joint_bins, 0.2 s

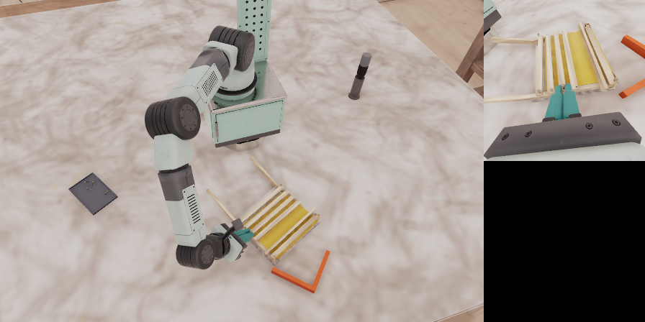R joints 41 79 27 71 4 75 38, 446 -120 50, -33 71 -62, 90 43 0, 6. Camera 901 -280 1010, -59 19 -78, 30 95 0

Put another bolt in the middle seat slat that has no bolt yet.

128 129 128 128 128 128 128 11
